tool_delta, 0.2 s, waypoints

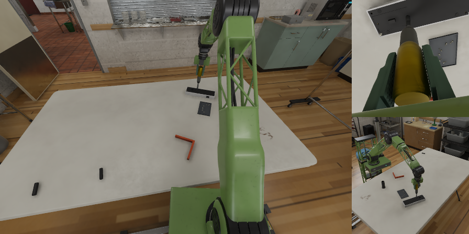R 188 557 951, -5 99 -13, 96 1 -27, 35. Base. Head 2 48. Camera 747, 0 74 67, 100 0 0

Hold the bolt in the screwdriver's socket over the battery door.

R500500499500500500490 B500500500
